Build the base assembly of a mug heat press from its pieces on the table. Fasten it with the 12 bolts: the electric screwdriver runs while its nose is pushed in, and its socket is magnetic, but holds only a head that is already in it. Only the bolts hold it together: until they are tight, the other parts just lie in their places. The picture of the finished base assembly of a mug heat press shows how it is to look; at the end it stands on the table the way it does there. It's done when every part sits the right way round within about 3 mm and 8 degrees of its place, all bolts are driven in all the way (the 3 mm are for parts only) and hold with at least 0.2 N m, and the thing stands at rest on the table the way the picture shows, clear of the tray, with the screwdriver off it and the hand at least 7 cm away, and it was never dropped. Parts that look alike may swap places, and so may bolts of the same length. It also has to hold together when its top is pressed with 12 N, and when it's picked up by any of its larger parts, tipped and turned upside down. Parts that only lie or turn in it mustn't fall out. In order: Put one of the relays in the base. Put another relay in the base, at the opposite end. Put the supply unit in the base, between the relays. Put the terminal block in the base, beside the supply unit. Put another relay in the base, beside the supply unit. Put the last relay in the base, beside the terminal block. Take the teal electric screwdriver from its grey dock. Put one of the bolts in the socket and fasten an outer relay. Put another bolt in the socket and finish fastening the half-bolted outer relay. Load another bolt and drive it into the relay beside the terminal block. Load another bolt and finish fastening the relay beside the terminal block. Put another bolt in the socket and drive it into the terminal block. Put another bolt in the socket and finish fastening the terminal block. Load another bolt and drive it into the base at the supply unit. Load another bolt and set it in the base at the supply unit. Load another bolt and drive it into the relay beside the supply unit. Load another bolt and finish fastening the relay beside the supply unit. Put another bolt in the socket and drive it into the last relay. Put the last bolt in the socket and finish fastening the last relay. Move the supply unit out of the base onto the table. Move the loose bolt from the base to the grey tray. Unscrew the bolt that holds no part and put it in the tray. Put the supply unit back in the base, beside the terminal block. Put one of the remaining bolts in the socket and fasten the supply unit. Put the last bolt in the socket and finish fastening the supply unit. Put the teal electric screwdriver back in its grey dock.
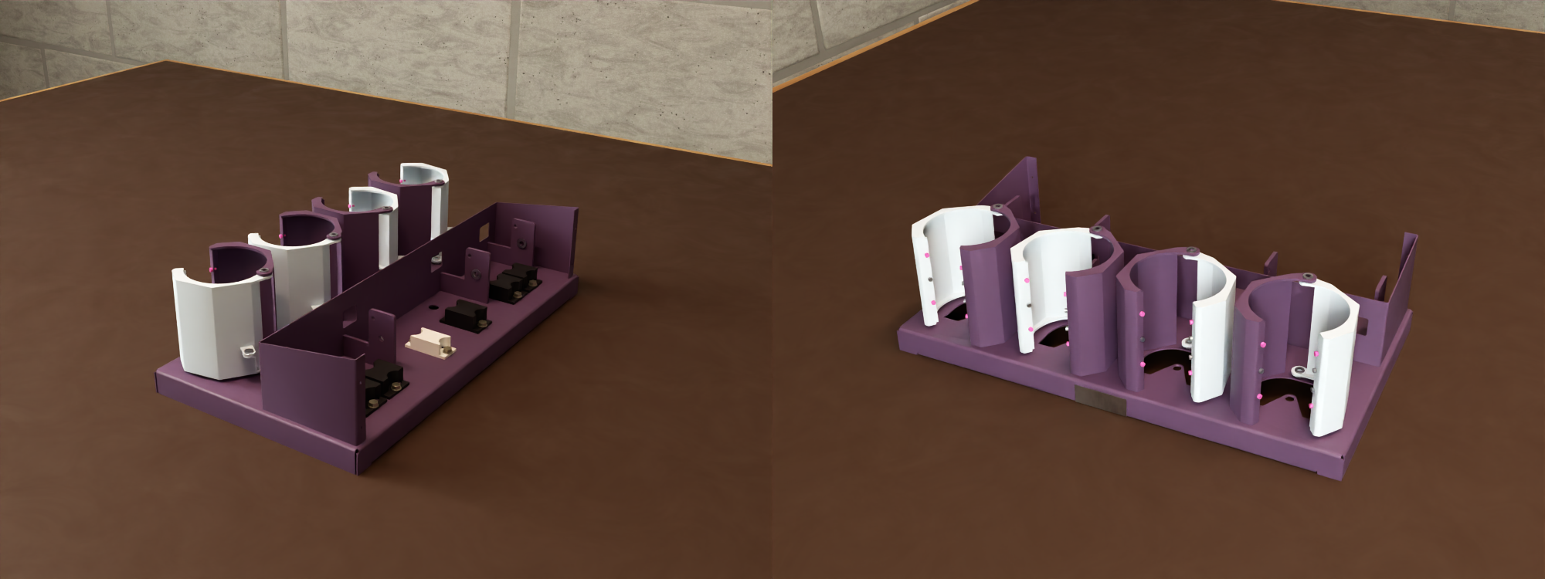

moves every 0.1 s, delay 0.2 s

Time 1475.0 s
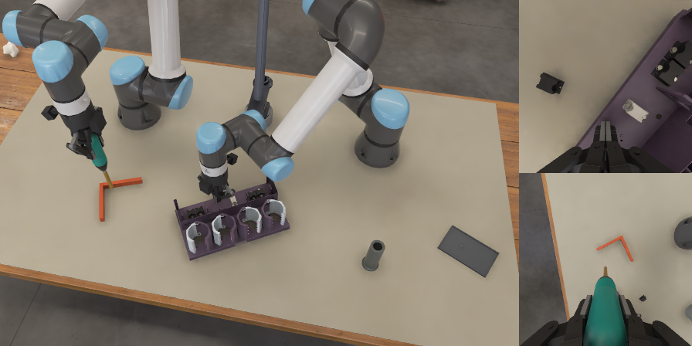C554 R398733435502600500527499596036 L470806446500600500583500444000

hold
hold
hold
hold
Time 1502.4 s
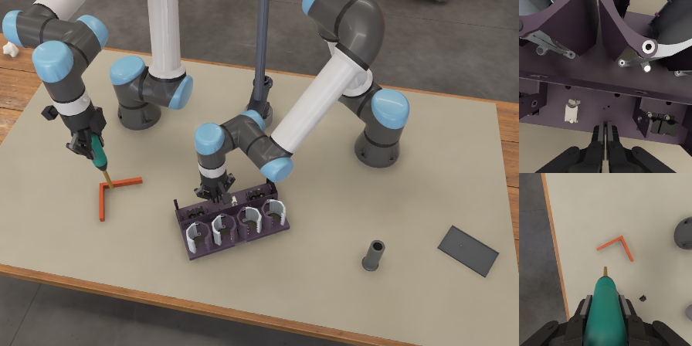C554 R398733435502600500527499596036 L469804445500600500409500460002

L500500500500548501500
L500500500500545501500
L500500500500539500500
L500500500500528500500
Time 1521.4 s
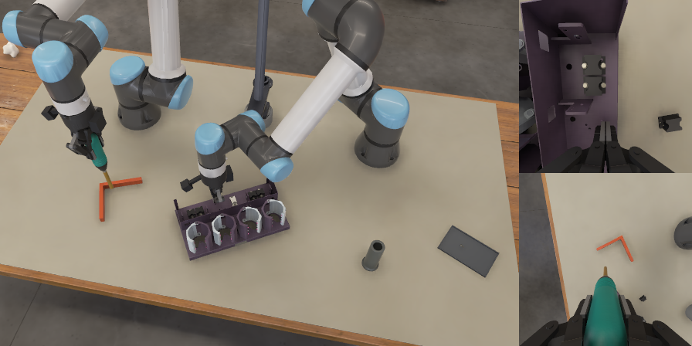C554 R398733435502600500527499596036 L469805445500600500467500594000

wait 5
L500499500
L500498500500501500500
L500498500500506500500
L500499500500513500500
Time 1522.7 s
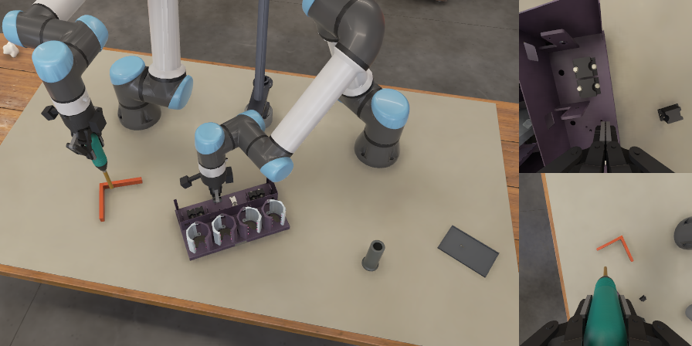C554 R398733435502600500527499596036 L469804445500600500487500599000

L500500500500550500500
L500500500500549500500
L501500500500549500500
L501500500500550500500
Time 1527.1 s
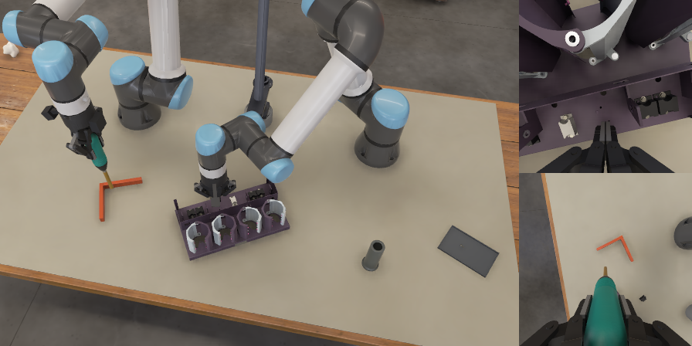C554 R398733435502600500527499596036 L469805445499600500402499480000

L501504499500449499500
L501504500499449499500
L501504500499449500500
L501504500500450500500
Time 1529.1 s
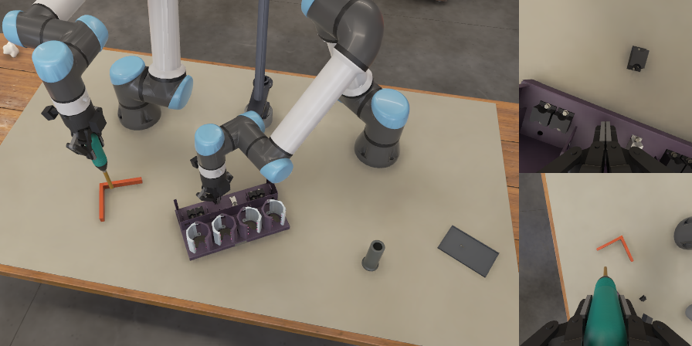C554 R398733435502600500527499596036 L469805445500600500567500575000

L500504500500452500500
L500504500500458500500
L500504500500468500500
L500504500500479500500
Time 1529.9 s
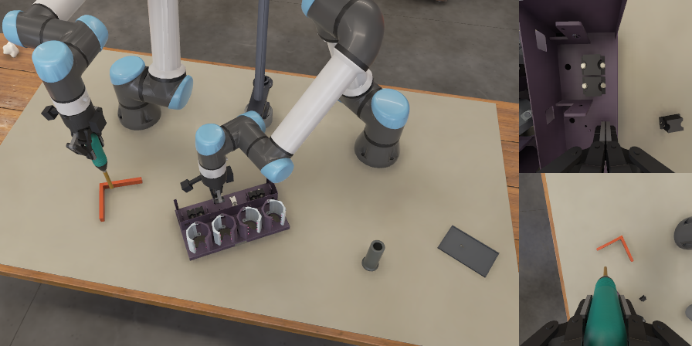C554 R398733435502600500527499596036 L469805445499600500467500594000

hold
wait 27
L500502500
L500500500500501500500
L500498500
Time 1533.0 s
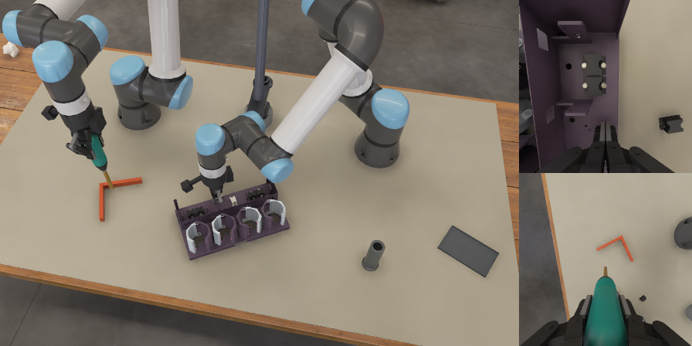C554 R398733435502600500527499596036 L469805445499600500466500594000

L500497500
hold
L500499500
L500500500
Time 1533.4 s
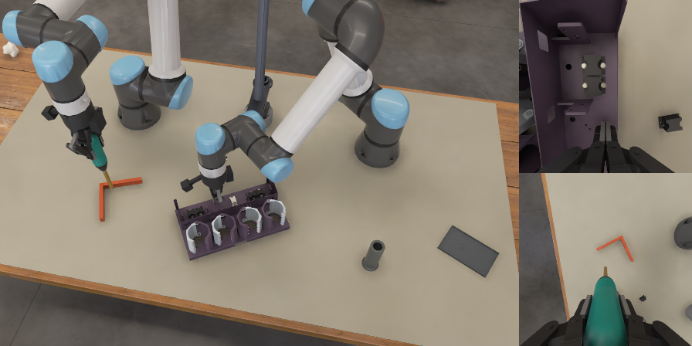C554 R398733435502600500527499596036 L469805445499600500467500594000

hold
hold
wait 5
L500500500500505500500
L500500500500513500500
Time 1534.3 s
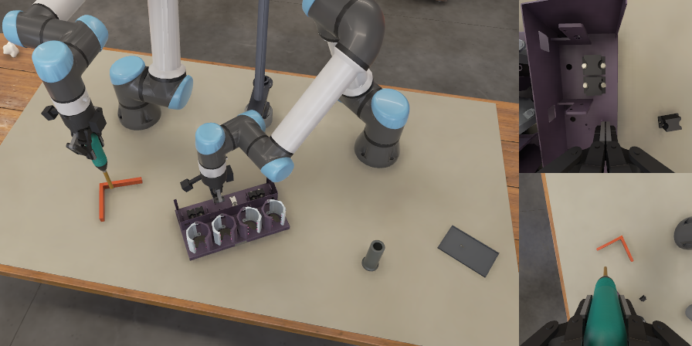C554 R398733435502600500527499596036 L469805445499600500467500594000

L500500500500524500500
L500500500500534500500
L500500500500542500500
L500500500500547500500
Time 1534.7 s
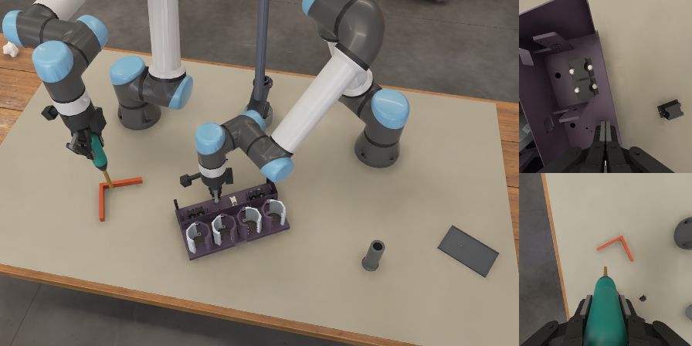C554 R398733435502600500527499596036 L469805445499600500493500600000

L500500500500549500500
L500500500500550500500
L500500500500550500500
L500500500500550500500
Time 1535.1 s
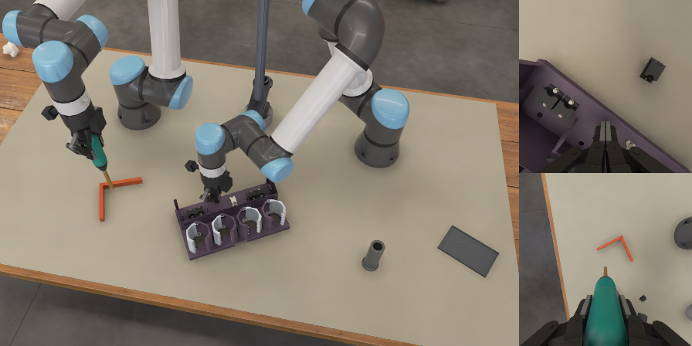C554 R398733435502600500527499596036 L469805445499600500560500580000

L500500500500550500500
L500500500500549500500
L500500500500549500500
L500500500500549500500
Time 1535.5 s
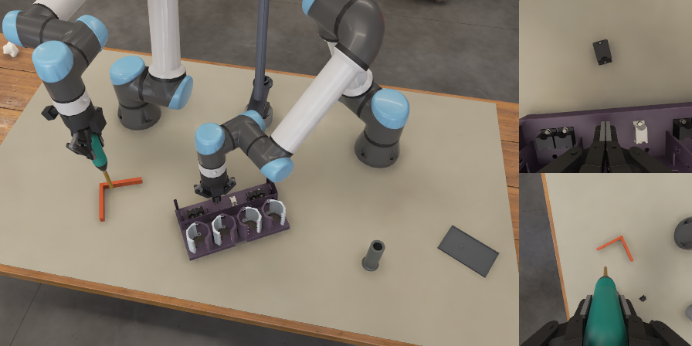C554 R398733435502600500527499596036 L469805445500600500599500517000

L500500500500550500500
L500500500500550500500
L500500500500550500500
L500500500500550500500
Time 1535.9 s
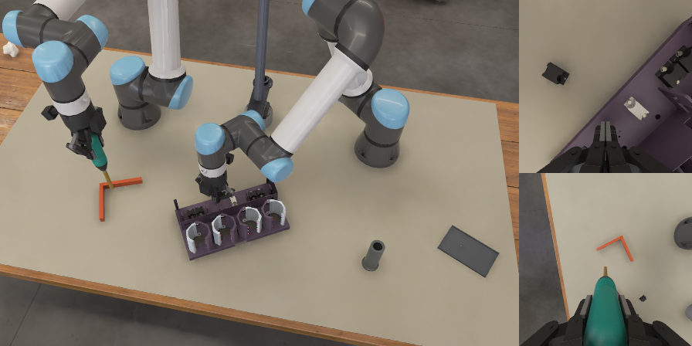C554 R398733435502600500527499596036 L469805445500600500584500446000

L500500500500550500500
L500500500500550500500
L500500500500549500500
L500500500500549500500
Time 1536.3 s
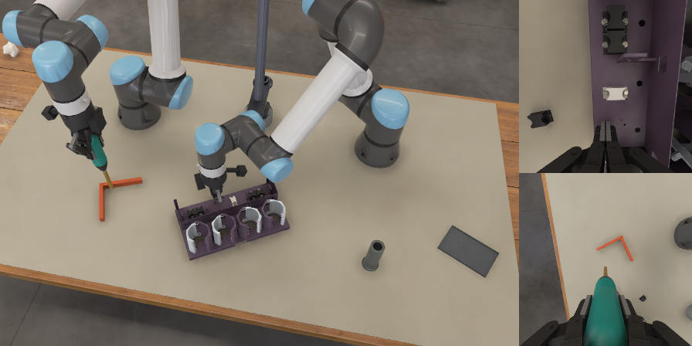C554 R398733435502600500527499596036 L469805445500600500523500403000

L500500500500549500500
L500500500500550500500
L500500500500550500500
L500500500500550500500
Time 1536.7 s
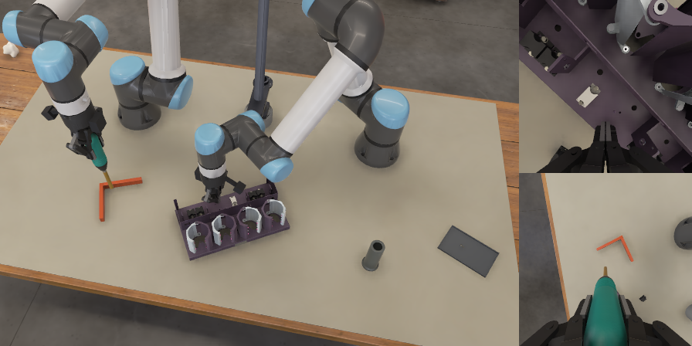C554 R398733435502600500527499596036 L469805445500600500451500413000

L500500500500550500500
L500500500500550500500
L500500500500550501500
L500500500500550501500
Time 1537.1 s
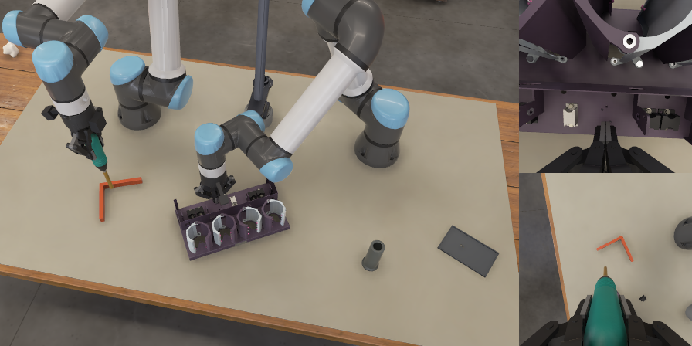C554 R398733435502600500527499596036 L469805445500600500405500470000

L500500500500546500500
L500500500500542500500
L500500500500532500500
L500500500500521500500
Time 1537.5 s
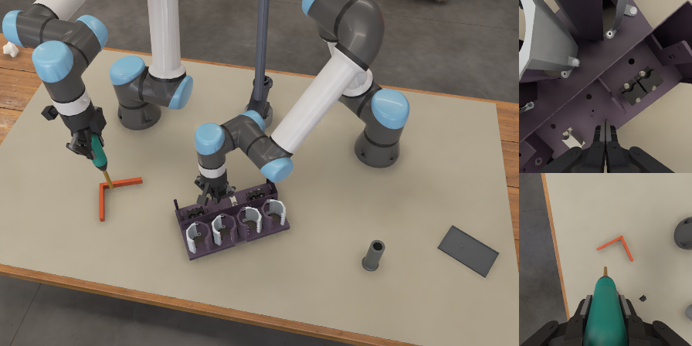C554 R398733435502600500527499596036 L469805445500600500409500540000

L500501500500511500500
L500502500
L500502500
L500502500
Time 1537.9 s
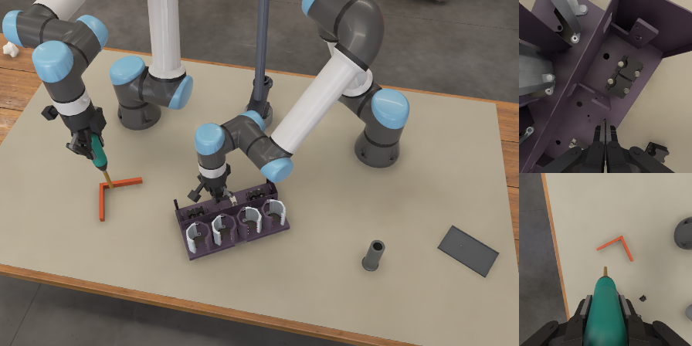C554 R398733435502600500527499596036 L469805445500600500423500564000

L500503500
L500504500
L500504500500495500500
L500504500500488500500
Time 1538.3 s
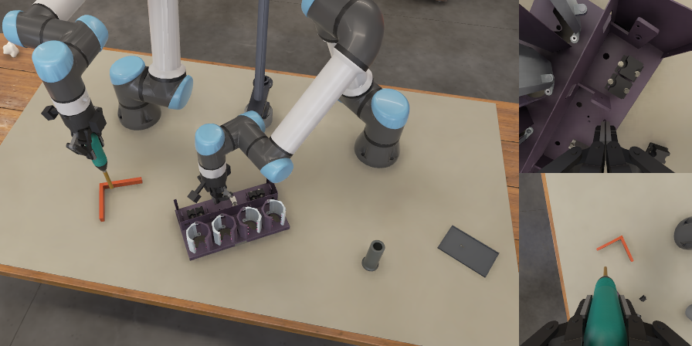C554 R398733435502600500527499596036 L469805445500600500423500564000

L500504500500477500500
L500504500500465500500
L500504500500457500500
L500504500500452500500
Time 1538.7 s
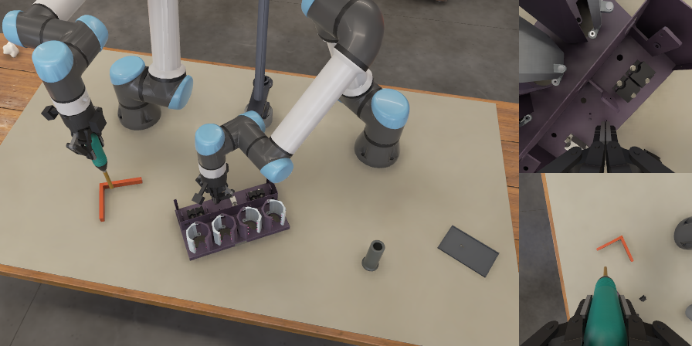C554 R398733435502600500527499596036 L469805445500600500410500543000

L500504500500450500500
L501504500500449500500
L501504500500449500500
L501504500500449499500
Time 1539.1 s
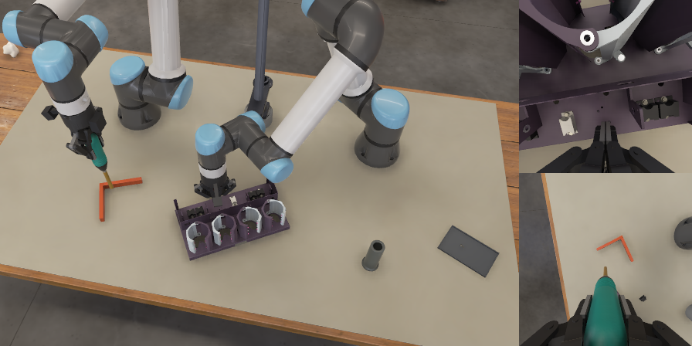C554 R398733435502600500527499596036 L469805445499600500404499473000

L500504500500449499500
L500504500500449500500
L501504500500450500500
L501504500500449500500
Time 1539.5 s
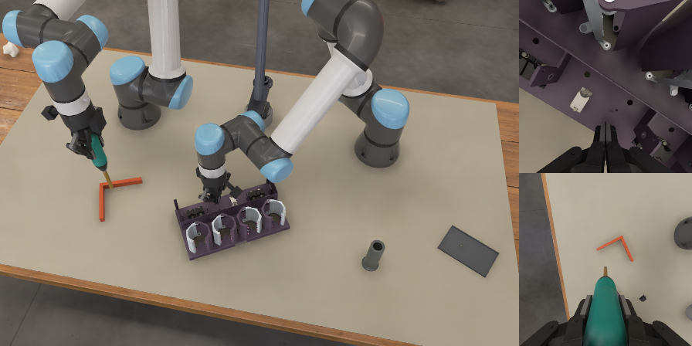C554 R398733435502600500527499596036 L469805445500600499449499414000

L500504500500449500500
L500504500500449500500
L501504500501449500500
L501504500501449500500
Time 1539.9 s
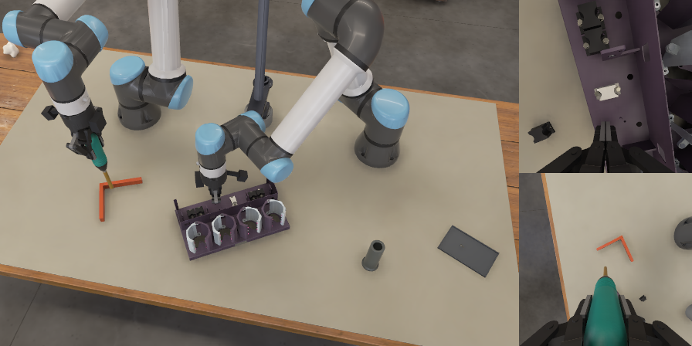C554 R398733435502600500527499596036 L469805445500600499521499402000

L501504500500450500500
L501504500500449499500
L501504500500449500500
L501504500500450500500
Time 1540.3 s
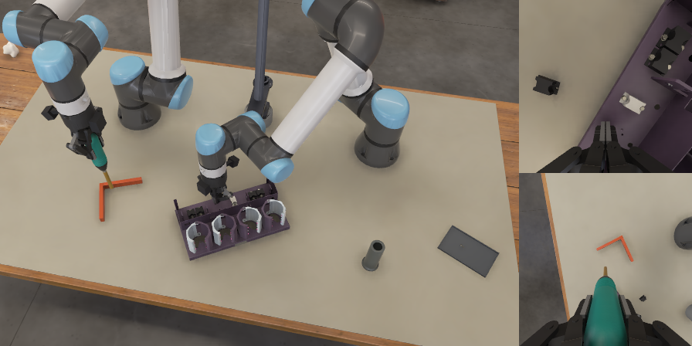C554 R398733435502600500527499596036 L469805445499600500583500444000

L501504500500450500500
L501504500500450499500
L501504500500449500500
L501504500500449500500
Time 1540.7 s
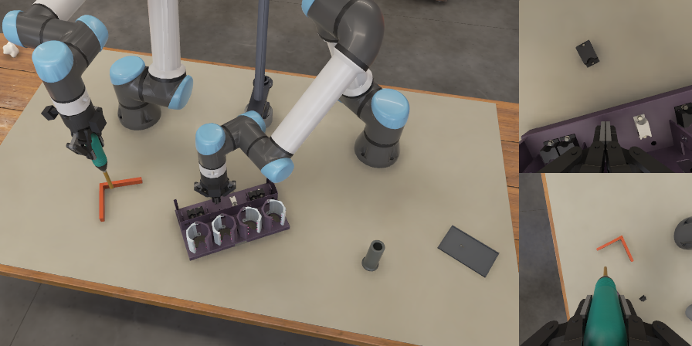C554 R398733435502600500527499596036 L469805445499600499599501515000

L501504500500449500500
L501504500500449500500
L501504500500449500500
L501504500501450500500
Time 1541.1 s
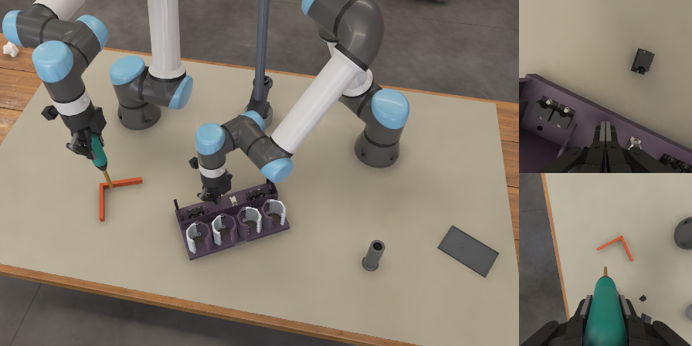C554 R398733435502600500527499596036 L469805445499600499561501579000

L500504500501453500500
L500504500500458499500
L500504500500467499500
L500504500500478500500
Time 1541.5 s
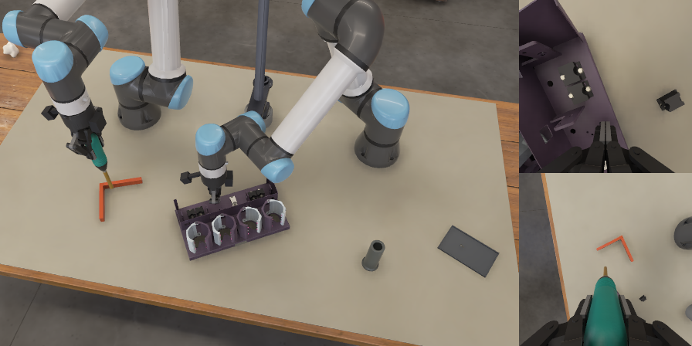C554 R398733435502600500527499596036 L469805445499600500494500600000

L501504500500488500500
L500504500500495500500
hold
hold
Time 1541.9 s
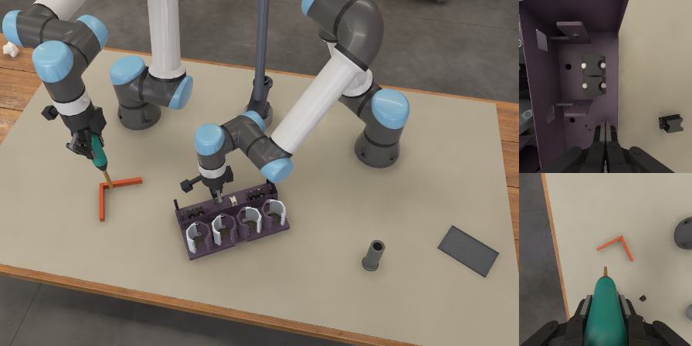C554 R398733435502600500527499596036 L469805445500600500466500594000

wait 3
L500503500
L500502500
L500501500500501500500
L501499500
L501498500
L500497500
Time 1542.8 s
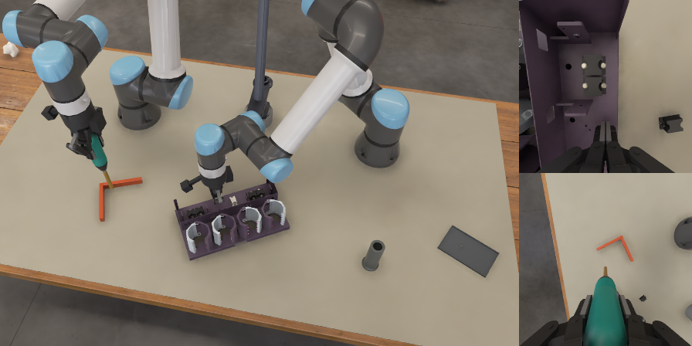C554 R398733435502600500527499596036 L469805445500600500467500594000

hold
L500501500
hold
hold
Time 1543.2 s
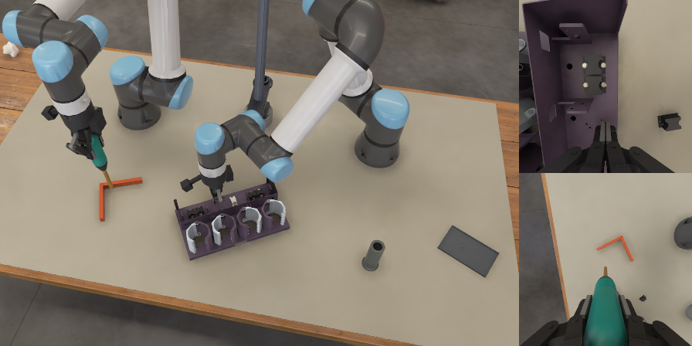C554 R398733435502600500527499596036 L469804445500600500467500594000

L500499500
hold
hold
hold
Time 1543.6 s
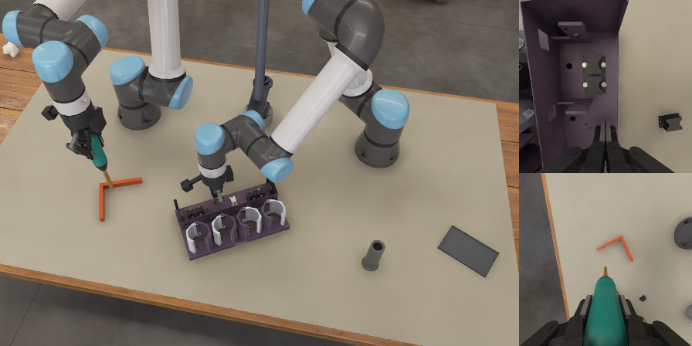C554 R398733435502600500527499596036 L469805445500600500467500594000

L500500500500502500500
L500499500500508500500
L499499500500517500500
L499499500500528500500
L500500500500538500500
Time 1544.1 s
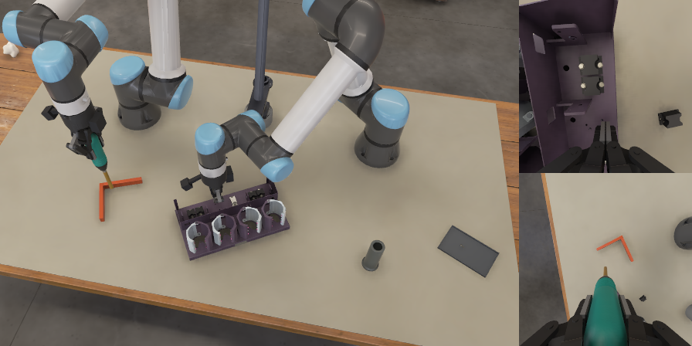C554 R398733435502600500527499596036 L469804445500600500475500597000

L500500500500544500500
L500500500500548500500
L500500500500550500500
L500500500500550500500
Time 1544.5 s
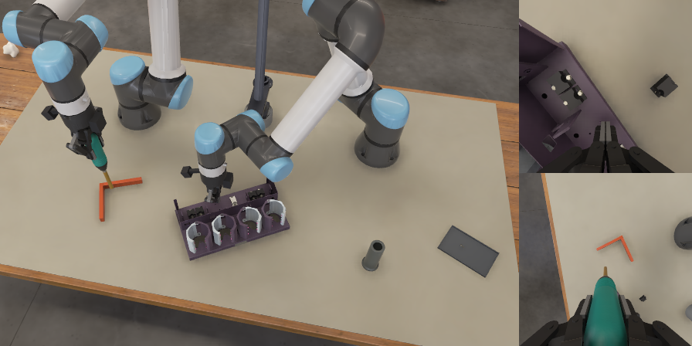C554 R398733435502600500527499596036 L469804445500600500533500594000

L500500500500550500500
L500500500500549500500
L500500500500549500500
L500500500500550500500
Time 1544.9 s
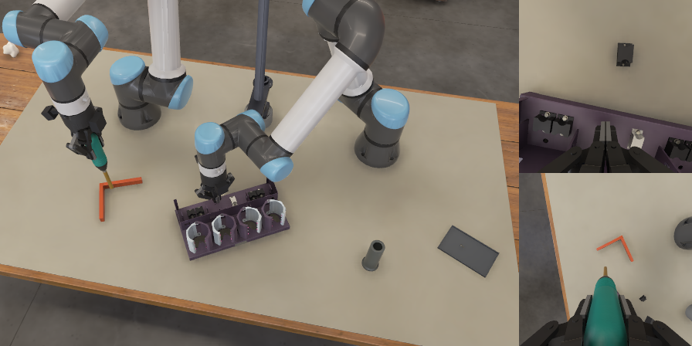C554 R398733435502600500527499596036 L469804445500600499589500546000

L500500500501550500500
L500500500501550500500
L500500500500549500500
L500500500500549500500
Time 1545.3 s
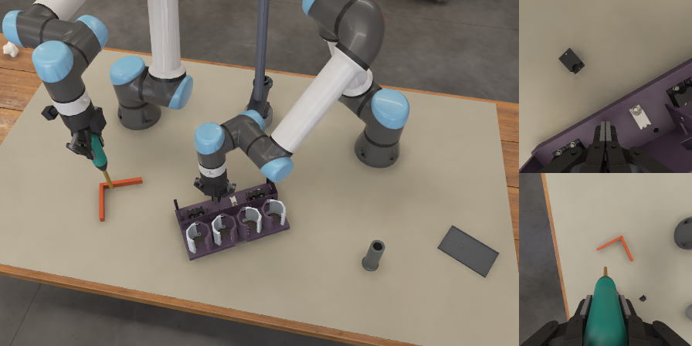C554 R398733435502600500527499596036 L469804445500600500596500472000

L500500500500550500500
L500500500500550500500
L500500500500550500500
L500500500500549500500
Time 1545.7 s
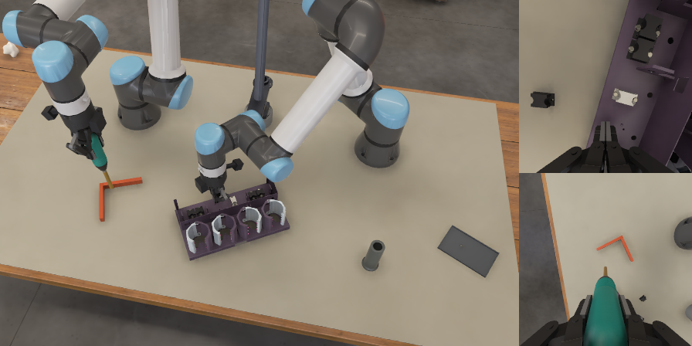C554 R398733435502600500527499596036 L469804445500600500551500414000

L500500500500550500500
L500500500500550500500
L500500500500549500500
L500500500500549500500
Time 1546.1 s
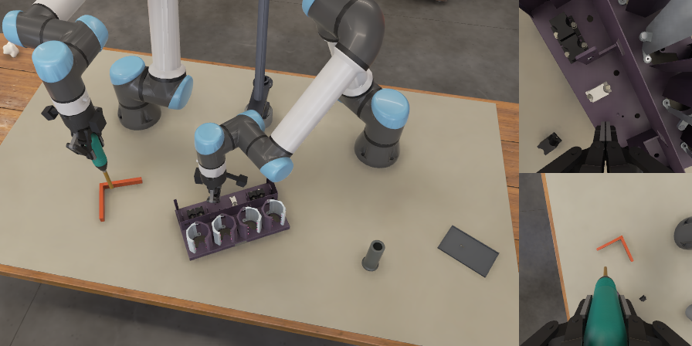C554 R398733435502600500527499596036 L469804445500600500479500402000

L500500500500550500500
L500500500500550500500
L500500500500550501500
L500500500500550501500
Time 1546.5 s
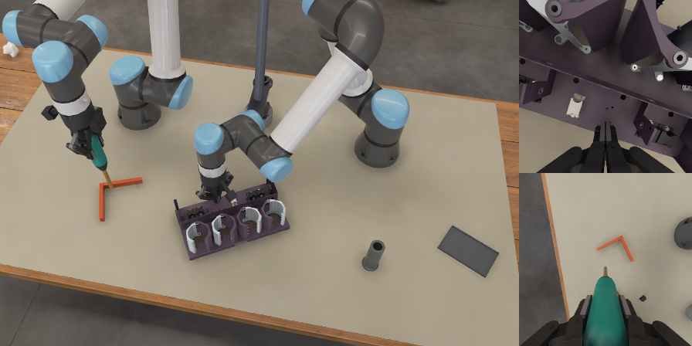C554 R398733435502600500527499596036 L469804445500600500418500443000

L500500500500549500500
L500500500500548500500
L501500500500545500500
L500500500500538500500
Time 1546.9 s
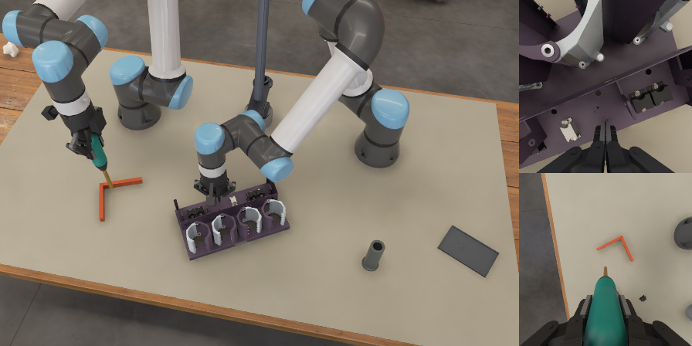C554 R398733435502600500527499596036 L469804445500600500401500515000

L500500500500528500500
L500501500500517500500
L500501500500508500500
L500502500
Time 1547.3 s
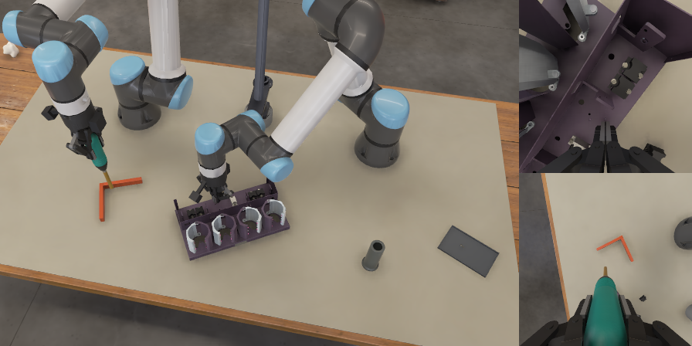C554 R398733435502600500527499596036 L469804445500600500421500561000

L500503500
L500503500
L500503500
L500504500500498500500
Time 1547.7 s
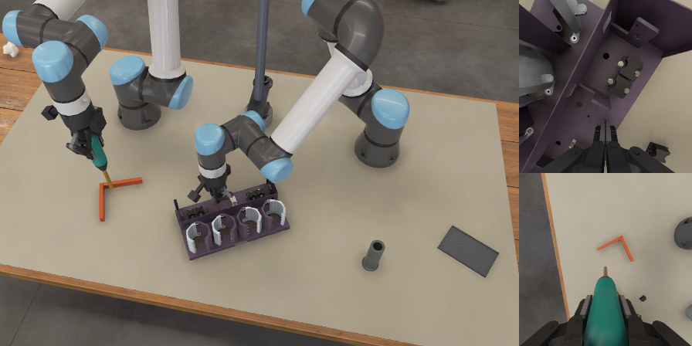C554 R398733435502600500527499596036 L469805445500600500423500564000

L500504500500492500500
L500503500500483500500
L500503500500472500500
L500503500500462500500
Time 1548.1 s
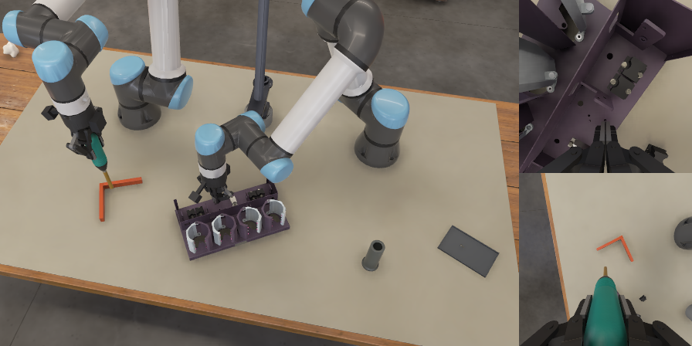C554 R398733435502600500527499596036 L469805445500600500418500558000

L500503500500455500500
L500503500500451500500
L500503500500450500500
L500503500500449500500
